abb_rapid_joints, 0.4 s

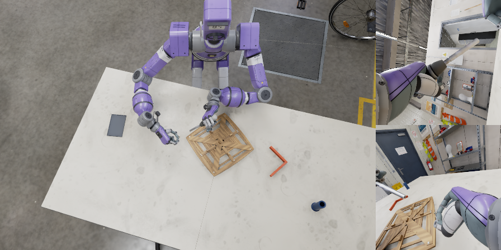R joints 60 49 -22 88 102 -57 11, 561 -199 113, -14 80 -58, 98 17 0, 0, tips 18 41 106, 19 53 107, 7 45 63, -10 43 56. L joints 85 21 -73 118 -38 -79 29, 586 -8 262, 90 34 -26, -42 62 -67, 0, tips 35 -64 102, 20 -39 67, 6 -38 66, -9 -35 60. Torso joints 356. Base. Camera 1170 -88 1689, -40 -4 -92, -1 100 -3
T_ROB_R: MoveAbsJ [59.6,49.4,-22.2,88.0,101.9,-56.5,11.0], vmax, fine, tool0;
T_ROB_R: g_MoveTo 0.0;
T_ROB_R: Set_thumb [17.8,40.7,105.7];
T_ROB_R: Set_index [19.0,53.4,107.4];
T_ROB_R: Set_middle [6.6,44.7,63.0];
T_ROB_R: Set_ring [-9.9,42.6,55.8];
T_ROB_L: MoveAbsJ [84.9,21.2,-73.2,117.8,-38.4,-78.5,29.5], vmax, fine, tool0;
T_ROB_L: g_MoveTo 0.0;
T_ROB_L: Set_thumb [35.0,-64.3,102.2];
T_ROB_L: Set_index [20.2,-38.5,66.6];
T_ROB_L: Set_middle [5.6,-37.6,66.2];
T_ROB_L: Set_ring [-9.3,-35.2,60.2];
Set_torso [355.8];
Set_base [0.0,0.0,0.0];

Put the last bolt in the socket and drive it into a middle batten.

T_ROB_R: Set_thumb [17.8,44.0,104.1];
T_ROB_R: Set_index [19.5,50.4,105.3];
T_ROB_R: Set_middle [6.6,44.1,63.5];
T_ROB_R: Set_ring [-9.9,42.7,55.7];
T_ROB_L: MoveAbsJ [83.8,20.7,-75.6,114.0,-44.3,-72.8,33.9], vmax, fine, tool0;
T_ROB_L: Set_thumb [34.0,-64.3,102.3];
T_ROB_L: Set_index [21.0,-46.6,56.7];
T_ROB_L: Set_middle [4.6,-45.6,60.2];
T_ROB_L: Set_ring [-10.6,-42.2,53.4];
Set_base [0.1,0.1,0.0];
